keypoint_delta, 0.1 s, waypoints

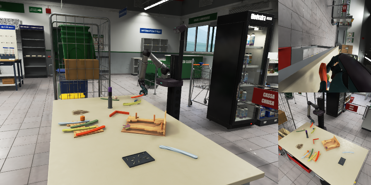R 50 529 2212, -43 65 -63, 82 -2 -57, 12, tips 17 28 107, 17 65 108, 6 45 63, -10 43 56, -22 42 51. Base. Camera 573, 1 22 98, 100 -3 0

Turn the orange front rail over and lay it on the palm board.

R501499499508499495489499508t500510496i502489495m500500501r500500500l500500500 B500500500
